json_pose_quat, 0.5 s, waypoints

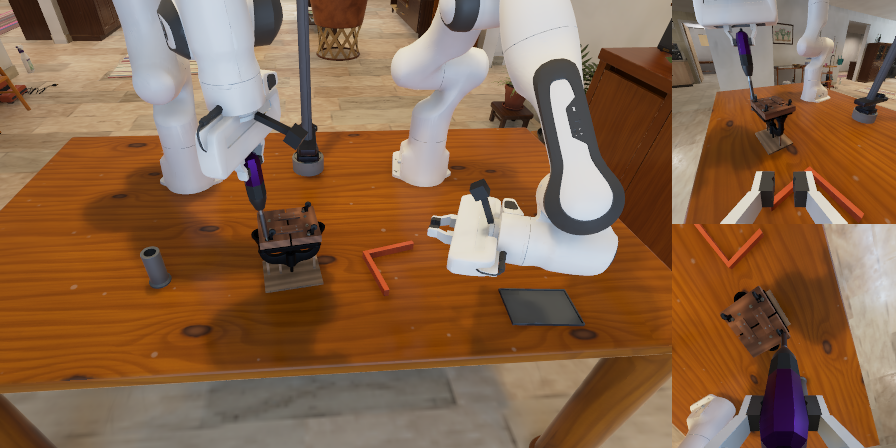R 524 -96 324, -3 7 -100, 92 -39 -6, 32. L 555 239 198, -42 -90 -9, -91 42 0, 15. Camera 1118 3 669, -78 6 -63, 7 100 1
{"right": {"position": [0.524, -0.096, 0.324], "rotation": [0.037, -0.835, -0.549, -0.005], "gripper": 0.032}, "left": {"position": [0.555, 0.239, 0.198], "rotation": [0.571, 0.397, -0.621, 0.363], "gripper": 0.015}}

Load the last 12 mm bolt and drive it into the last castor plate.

{"right": {"position": [0.525, -0.097, 0.321], "gripper": 0.024}}
